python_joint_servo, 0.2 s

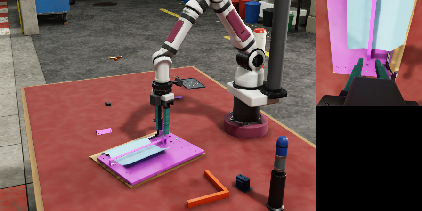R joints -6 29 115 -11 42 -24, 359 37 843, 0 0 -100, 32 -95 0, 30. Camera 795 1218 1456, -31 -87 -38, -94 34 -2
arm.servo_j([-0.100, 0.513, 2.007, -0.185, 0.726, -0.421])
arm.gripper.move(0.030)

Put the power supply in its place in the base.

arm.servo_j([-0.104, 0.506, 2.005, -0.189, 0.740, -0.420])
